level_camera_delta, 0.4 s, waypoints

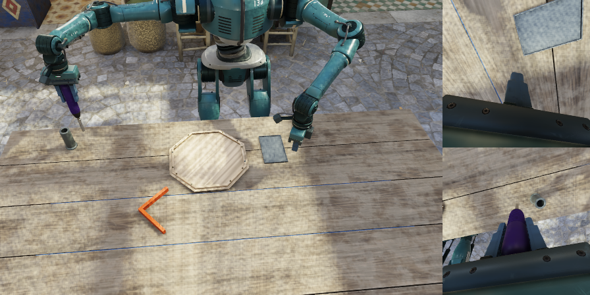R -539 797 949, 0 100 -5, -100 -1 -9, 33. L 278 950 850, 0 100 0, 42 0 91, 0. Base. Camera 1064, 0 75 67, 100 0 0

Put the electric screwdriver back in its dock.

R419486507500500500467 L500500500
